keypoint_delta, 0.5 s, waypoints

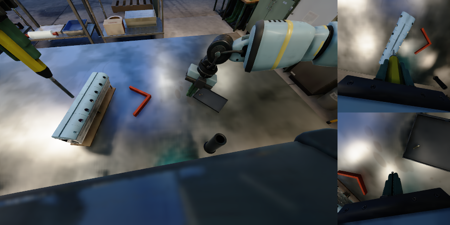R 95 395 341, -31 95 -3, 92 29 -24, 2. L -337 152 254, 1 100 0, 99 -1 16, 30. Base. Camera 1214, 0 85 52, 100 0 0

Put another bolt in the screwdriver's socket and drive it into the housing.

R440498493427447474409456499 L609474542471500496529500506
